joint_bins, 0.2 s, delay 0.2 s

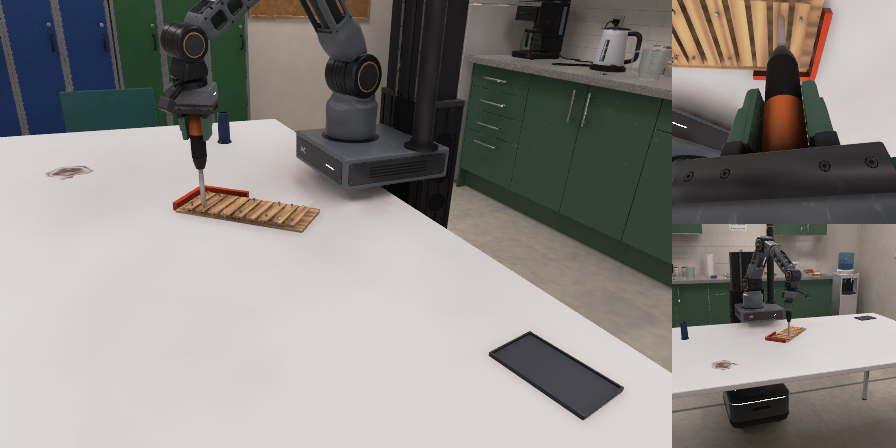R joints -16 28 97 -6 61 -41, 500 111 190, -8 -11 -99, 87 -50 -2, 33. Torso joints 480. Base. Camera 726 1208 469, -42 -81 -41, -89 45 3

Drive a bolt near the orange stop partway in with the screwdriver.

128 129 128 128 128 128 0 128 128 128 128
